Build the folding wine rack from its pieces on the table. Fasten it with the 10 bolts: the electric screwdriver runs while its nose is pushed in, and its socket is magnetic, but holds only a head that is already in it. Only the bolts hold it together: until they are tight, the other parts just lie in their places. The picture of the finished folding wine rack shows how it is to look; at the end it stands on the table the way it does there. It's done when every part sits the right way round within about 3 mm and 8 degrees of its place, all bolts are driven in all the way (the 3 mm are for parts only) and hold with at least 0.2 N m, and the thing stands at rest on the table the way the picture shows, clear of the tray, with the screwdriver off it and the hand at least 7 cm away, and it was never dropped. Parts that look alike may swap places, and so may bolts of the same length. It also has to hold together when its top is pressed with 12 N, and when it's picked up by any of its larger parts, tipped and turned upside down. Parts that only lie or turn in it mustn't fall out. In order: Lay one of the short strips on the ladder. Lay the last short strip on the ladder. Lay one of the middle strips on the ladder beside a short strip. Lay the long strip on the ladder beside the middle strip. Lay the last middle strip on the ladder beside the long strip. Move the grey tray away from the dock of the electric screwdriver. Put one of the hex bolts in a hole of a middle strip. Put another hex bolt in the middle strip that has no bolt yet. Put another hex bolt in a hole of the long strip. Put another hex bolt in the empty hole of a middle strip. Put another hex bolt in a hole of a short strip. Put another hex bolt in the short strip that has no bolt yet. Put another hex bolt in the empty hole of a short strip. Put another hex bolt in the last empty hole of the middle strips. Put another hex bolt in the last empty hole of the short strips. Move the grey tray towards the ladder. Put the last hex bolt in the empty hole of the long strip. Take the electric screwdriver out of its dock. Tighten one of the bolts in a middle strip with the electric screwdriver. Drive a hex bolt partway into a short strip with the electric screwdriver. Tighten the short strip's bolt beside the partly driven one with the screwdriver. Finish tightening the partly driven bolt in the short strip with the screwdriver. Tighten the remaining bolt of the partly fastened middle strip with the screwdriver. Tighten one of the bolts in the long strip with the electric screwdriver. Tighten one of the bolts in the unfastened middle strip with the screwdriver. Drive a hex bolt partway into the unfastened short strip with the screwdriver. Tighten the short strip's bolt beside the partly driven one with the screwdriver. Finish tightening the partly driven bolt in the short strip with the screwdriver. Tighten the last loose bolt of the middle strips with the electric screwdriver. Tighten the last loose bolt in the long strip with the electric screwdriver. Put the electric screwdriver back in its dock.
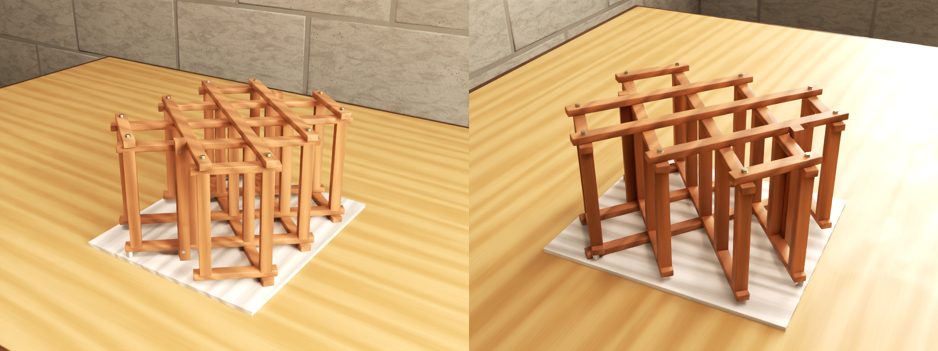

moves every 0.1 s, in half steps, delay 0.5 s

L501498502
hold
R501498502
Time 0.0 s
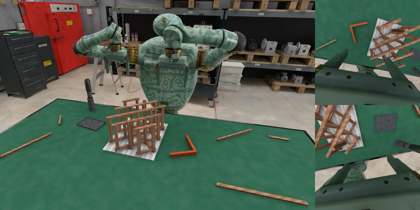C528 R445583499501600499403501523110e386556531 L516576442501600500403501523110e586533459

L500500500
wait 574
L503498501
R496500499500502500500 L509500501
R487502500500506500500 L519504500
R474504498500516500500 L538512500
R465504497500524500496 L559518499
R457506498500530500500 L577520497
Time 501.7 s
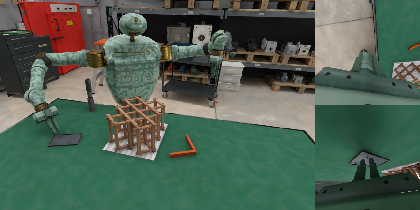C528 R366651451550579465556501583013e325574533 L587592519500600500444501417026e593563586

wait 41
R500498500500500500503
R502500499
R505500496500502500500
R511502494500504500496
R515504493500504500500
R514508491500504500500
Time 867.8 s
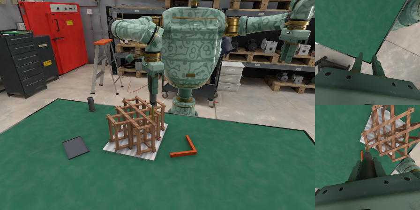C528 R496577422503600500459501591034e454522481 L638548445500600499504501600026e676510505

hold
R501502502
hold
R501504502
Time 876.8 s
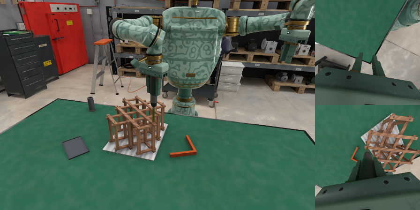C528 R497579422502600501419501559034e454522481 L639548446500600499504501600026e676510505

hold
R498508501
hold
hold
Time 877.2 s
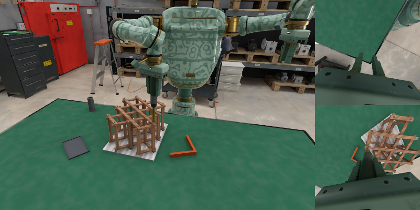C528 R497580422502600501419501559034e454522481 L639548446500600499504501600026e676510505

hold
hold
hold
hold
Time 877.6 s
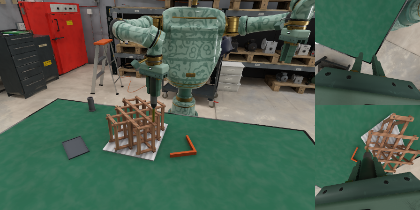C528 R497580422502600501419501559034e454522481 L639548446500600499504501600026e676510505

R498508501
hold
hold
R500510500
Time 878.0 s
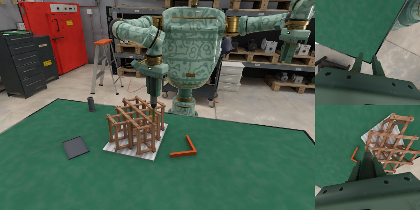C528 R497580422502600501419501559034e454522481 L639548446500600499504501600026e676510505

hold
R498508501
hold
hold
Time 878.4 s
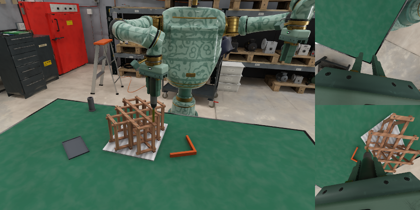C528 R496580422502600501419501559034e454523481 L639548446500600499504501600026e676510505

hold
R500508500
hold
hold
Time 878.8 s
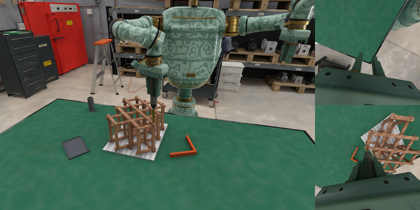C528 R496580422502600501419501559034e454523481 L639548446500600499504501600026e676510505

R498508501
hold
hold
R500510500
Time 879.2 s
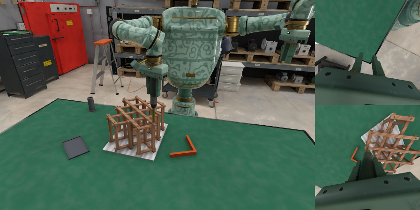C528 R497580422502600501419501559034e454523481 L639548446500600499504501600026e676510505

hold
R498508501
hold
R498510501
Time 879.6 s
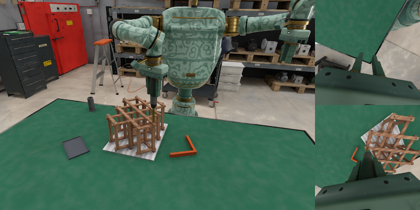C528 R496580422502600501419501559034e454523481 L639548446500600499504501600026e676510505

hold
hold
hold
hold
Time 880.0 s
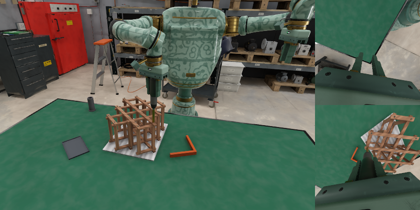C528 R496580422502600501419501559034e454523481 L639548446500600499504501600026e676510505

hold
hold
hold
hold
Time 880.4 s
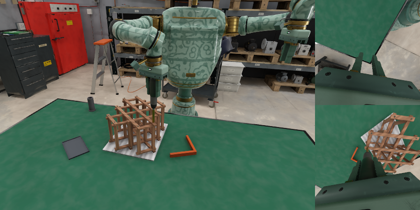C528 R496581422502600501419501559034e454523481 L639548446500600499504501600026e676510505

hold
R499508498
hold
hold
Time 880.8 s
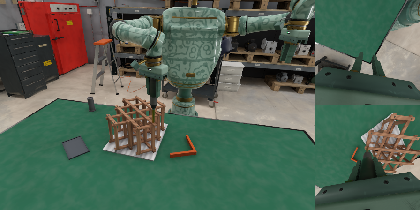C528 R496581422502600501419501559034e454523481 L639548446500600499504501600026e676510505

R498508501
hold
R498510501
hold
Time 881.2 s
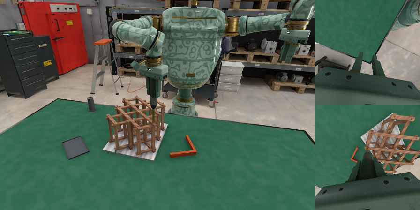C528 R496581422502600502419501559034e454523481 L639548446500600499504501600026e676510505

hold
hold
hold
hold
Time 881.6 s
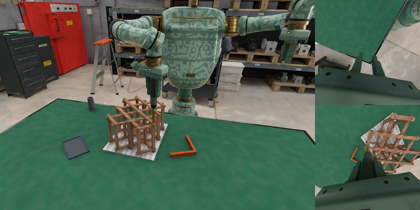C528 R496581422502600501419501559034e454523481 L639548446500600499504501600026e676510505

hold
hold
hold
R498508501
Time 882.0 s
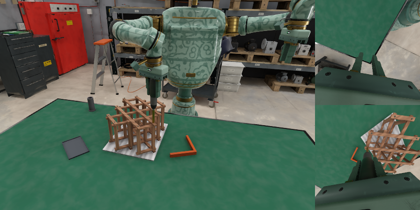C528 R496581422502600501419501559034e454523481 L639548446500600499504501600026e676510505

hold
hold
hold
hold
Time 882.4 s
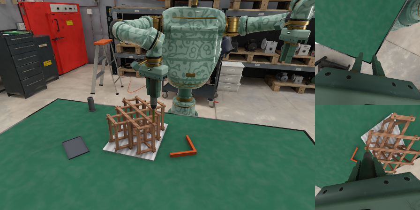C528 R497581422502600501419501558034e454523481 L639548446500600499504501600026e676510505

hold
R501506502
R501502502
R501500502500496500500
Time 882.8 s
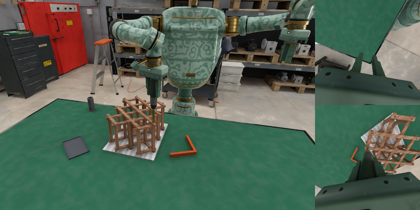C528 R496581422502600501419501559034e454523481 L639548446500600499504501600026e676510505

R499498503500490500500
R499496503
R501494502500496500500
R500492500
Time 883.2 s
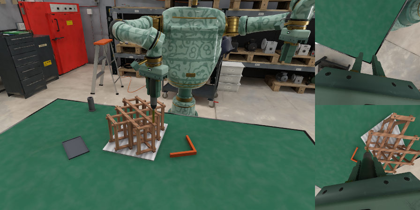C528 R497581422502600501419501559034e454523481 L639548446500600499504501600026e676510505

R500490500
R500488500
R501488502
hold
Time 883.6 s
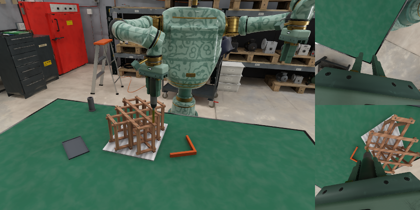C528 R496580423502600501417501555034e454522481 L639548446500600499504501600026e676510505

hold
hold
hold
hold
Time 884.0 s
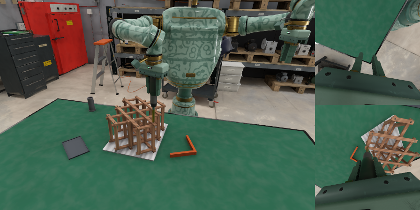C528 R496579422502600501416501554034e454522481 L639548446500600499504501600026e676510505

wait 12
R500488500
R501478502
R506470523
R510468549
R515476571
R517488581
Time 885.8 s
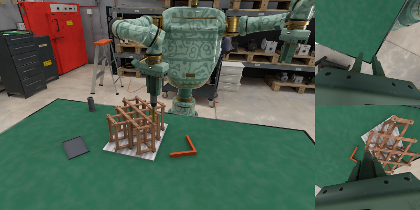C528 R496579422502600501416501554034e454521481 L639548445500600499504501600026e676510505

R516498573
R514502554
R512506534
R506506517
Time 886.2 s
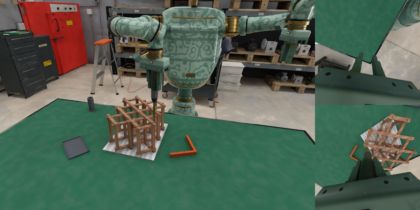C528 R498574427502600501416501554034e451519483 L639549445500600499504501600026e676510505

R502504506
hold
hold
hold
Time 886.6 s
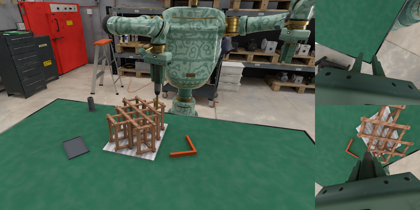C528 R501573442502600501416501554034e444519487 L638548446500600499504501600026e676510505

hold
R499498503
hold
hold
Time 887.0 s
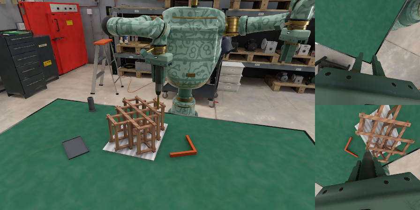C528 R502574443502600501416501554034e444520488 L639548445500600499504501600026e676510505

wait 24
R501500504
R502502506
R503504508
R503506508
R503506508
R502506506
R501506504
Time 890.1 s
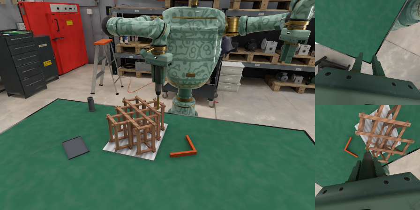C528 R502575444502600501416501554034e444520488 L639548445500600499504501600026e676510505

R501504502
R501502502
R501502502
R503502501
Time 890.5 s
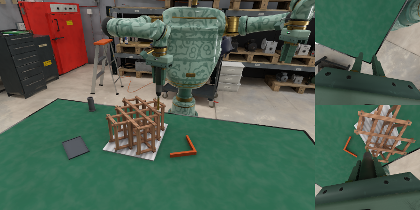C528 R502576445502600501416501555034e444521488 L639548445500600499504501600026e676510505

hold
hold
hold
R501502502
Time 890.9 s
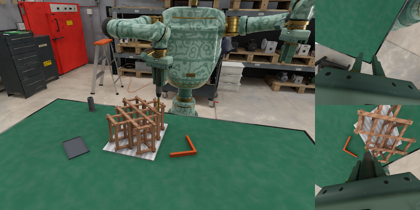C528 R502578445502600501416501555034e444522488 L639548445500600499504501600026e676510505

hold
hold
hold
hold
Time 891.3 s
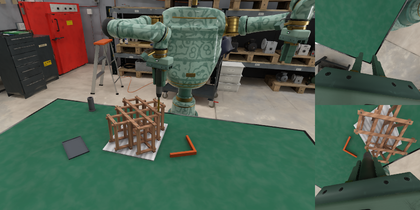C528 R503578445501600501416501555034e444522488 L639548446500600499504501600026e676510505

R500500500
R500498500
R501496502
R503492501
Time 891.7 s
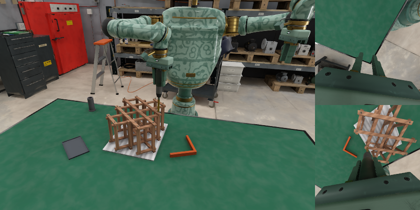C528 R503578445501600501416501555034e444522488 L639548446500600499504501600026e676510505

R500488500
R500486500500498500500
R497488499500494500500
R494490496500492500500
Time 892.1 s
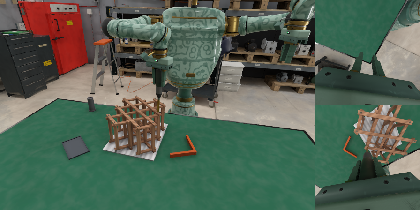C528 R503578445501600501416501554034e444522488 L639548446500600499504501600026e676510505

R494490494500494500500
R496492493
R496496495
hold
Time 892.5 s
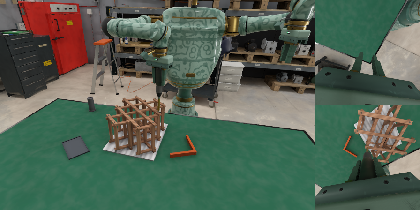C528 R503576445502600501416501553034e444521488 L639548446500600499504501600026e676510505

hold
R501496502
hold
hold
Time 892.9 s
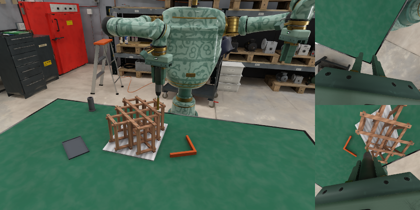C528 R502575444502600502414501551034e444520488 L638548445500600499504501600026e676510505

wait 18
R501498502
R501500504
R503502508
R503504508
R504504507
R504502505
